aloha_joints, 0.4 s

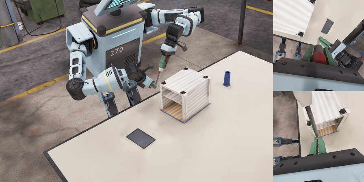R joints 81 37 -68 110 -91 65 -25, 438 -30 244, 0 65 -76, 100 0 0, 4. L joints 115 35 -87 107 -72 69 91, 440 43 352, -2 -47 -88, 34 -83 43, 36. Torso joints 477. Base. Camera 1652 -916 1272, -69 44 -57, 59 80 -10
[2.009, 0.619, -1.514, 1.868, -1.250, 1.208, 1.580, 0.32, 1.420, 0.653, -1.187, 1.925, -1.585, 1.134, -0.431, 0.04, 0.477, 0.000, 0.000, 0.000]

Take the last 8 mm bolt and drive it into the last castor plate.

[2.014, 0.620, -1.512, 1.867, -1.243, 1.217, 1.579, 0.23, 1.420, 0.653, -1.187, 1.925, -1.585, 1.134, -0.431, 0.15, 0.477, 0.000, 0.000, 0.000]
